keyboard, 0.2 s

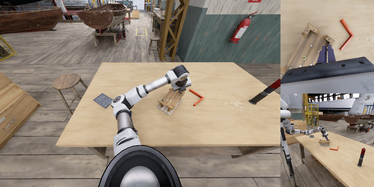R 296 475 488, 38 87 31, 91 -41 6, 6. Base. Head 0 46. Camera 598, 0 72 69, 100 0 0

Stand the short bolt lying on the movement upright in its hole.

> w1 k6 q5 x6
